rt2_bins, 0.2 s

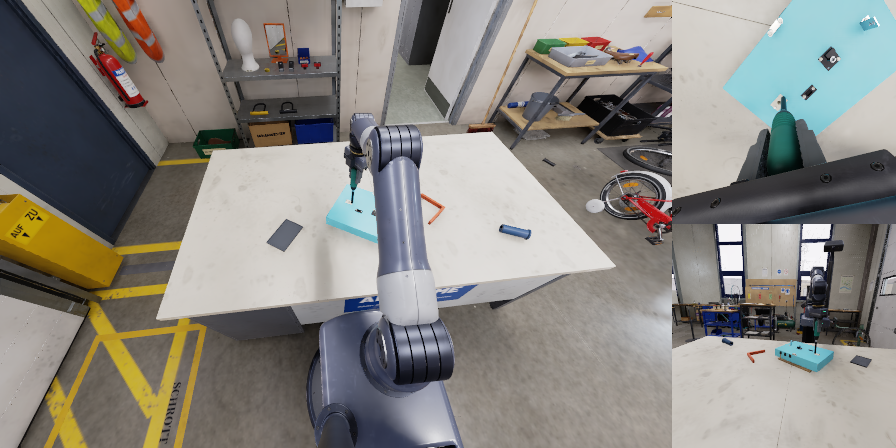R 686 0 219, -2 4 -100, -87 -49 0, 31. Base. Head -6 54. Camera 15 146 842, 58 -6 -81, -10 -99 0

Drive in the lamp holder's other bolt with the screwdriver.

0 129 129 139 128 128 128 207 128 128 128 128 128
